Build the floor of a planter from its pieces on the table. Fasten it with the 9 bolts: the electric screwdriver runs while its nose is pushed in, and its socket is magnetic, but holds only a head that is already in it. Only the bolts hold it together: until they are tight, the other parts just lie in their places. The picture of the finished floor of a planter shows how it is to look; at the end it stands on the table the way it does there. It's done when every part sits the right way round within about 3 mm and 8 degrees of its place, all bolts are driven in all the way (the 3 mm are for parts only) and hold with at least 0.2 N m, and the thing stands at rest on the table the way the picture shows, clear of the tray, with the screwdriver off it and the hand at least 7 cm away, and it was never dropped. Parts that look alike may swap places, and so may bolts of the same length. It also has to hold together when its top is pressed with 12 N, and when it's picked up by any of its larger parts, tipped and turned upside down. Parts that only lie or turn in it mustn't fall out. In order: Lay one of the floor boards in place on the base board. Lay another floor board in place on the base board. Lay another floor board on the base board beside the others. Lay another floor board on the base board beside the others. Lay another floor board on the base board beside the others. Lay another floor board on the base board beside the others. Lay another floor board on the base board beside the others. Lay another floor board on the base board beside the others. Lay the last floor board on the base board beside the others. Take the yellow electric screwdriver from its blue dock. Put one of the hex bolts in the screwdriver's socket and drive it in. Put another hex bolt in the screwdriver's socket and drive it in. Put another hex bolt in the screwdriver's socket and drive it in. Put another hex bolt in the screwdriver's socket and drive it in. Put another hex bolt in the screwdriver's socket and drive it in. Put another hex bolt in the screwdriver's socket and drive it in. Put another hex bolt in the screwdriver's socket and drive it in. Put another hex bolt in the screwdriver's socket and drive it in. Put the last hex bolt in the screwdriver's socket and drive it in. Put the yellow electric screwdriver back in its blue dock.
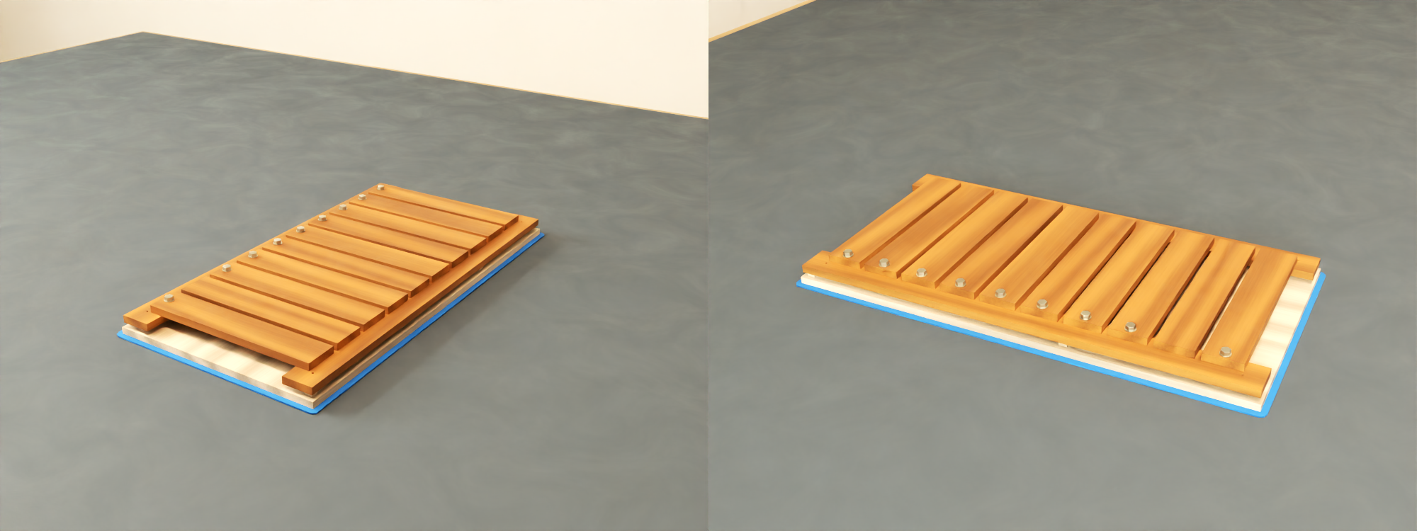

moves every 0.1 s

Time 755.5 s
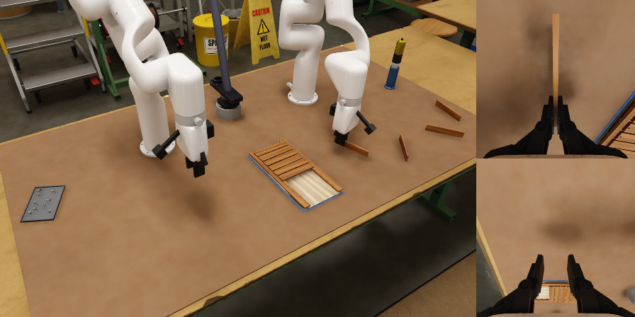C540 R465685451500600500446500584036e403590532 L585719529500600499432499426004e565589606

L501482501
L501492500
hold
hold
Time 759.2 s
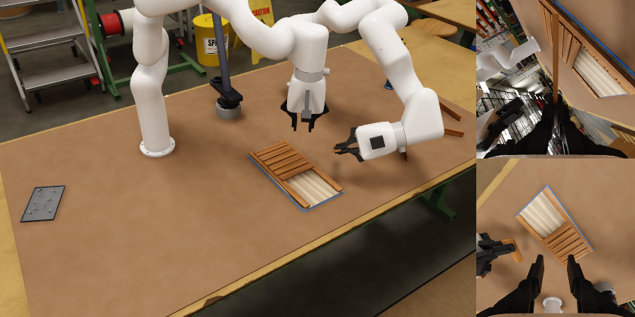C540 R541674486500600500401500511036e445593527 L571696487407536507528582449004e581622559

R518525509500495500500 L484496473535492522500
R508527504500498499500 L478494476534494521500
R501520499e505502503 L470493483526495517500
R499512499 L463494490516497510500
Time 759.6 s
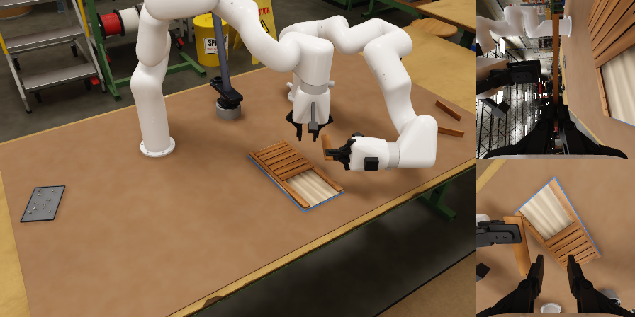C540 R546684488499600500400499506036e451595528 L562694478400505507504600494004e587638553

L459494496507498505500
L461495500e479484500
L474498502
L488499501
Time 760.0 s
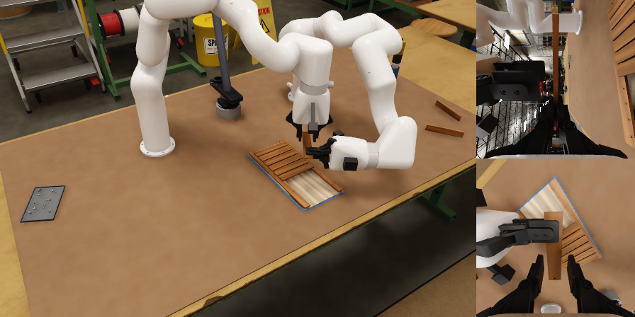C540 R546685488500600500400500506036e451595528 L547692477400500506500600500004e580632553

hold
hold
L500500500
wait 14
R500502499
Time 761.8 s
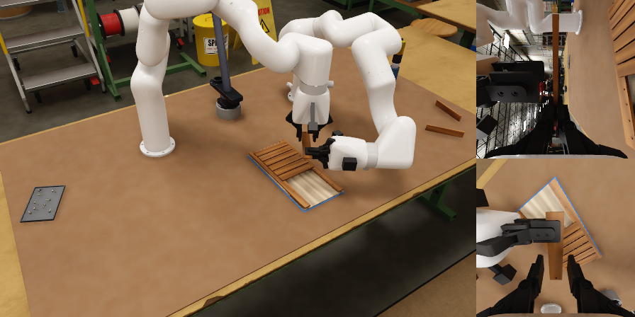C540 R546685488500600500400500506036e451595528 L547692477400500506500600500004e579632553

R500506496499499500500
R500509495
R500508497
R500506499
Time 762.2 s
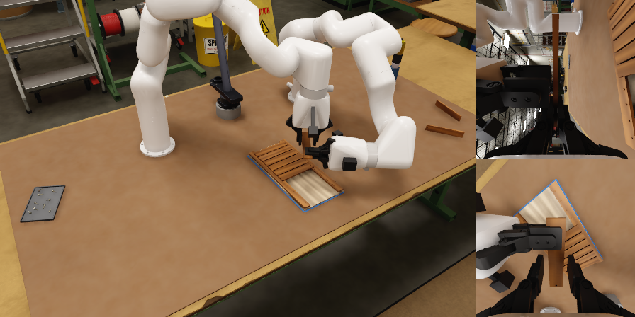C540 R546688487500600499400500506036e452595528 L547692477400500506500600500004e579632553

R499506500
R499505500
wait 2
R500499500500500500483
hold
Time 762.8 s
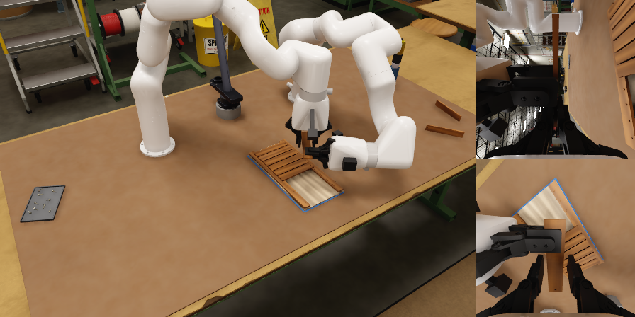C540 R546689487500600499400500506036e452596528 L547692477400500506500600500004e579632553

hold
hold
hold
hold
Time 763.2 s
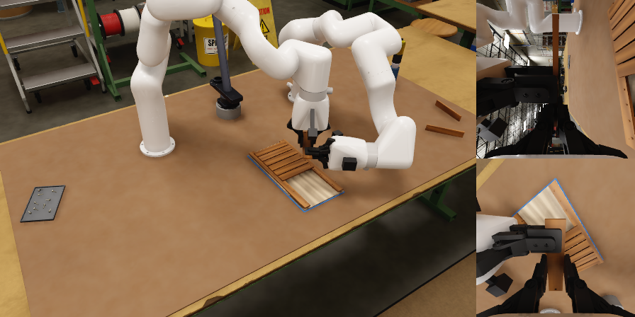C540 R546689487500600499400500506025e452596528 L546692477400500506500600500004e579632553

hold
R500500500500500500493
R500500500500500500504
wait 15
L500500500500500500516
hold
hold
hold
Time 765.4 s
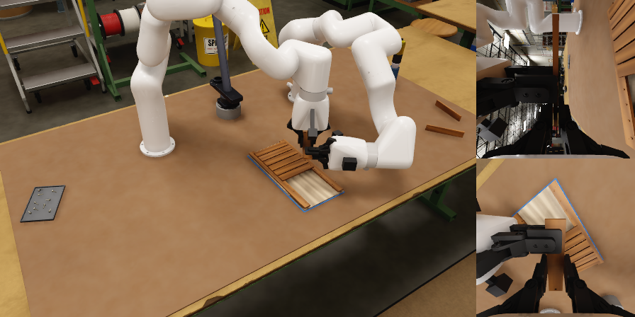C540 R546689487500600499400500506024e452596528 L547692477400500506500600500013e579632553

hold
hold
L506500500
L518499499
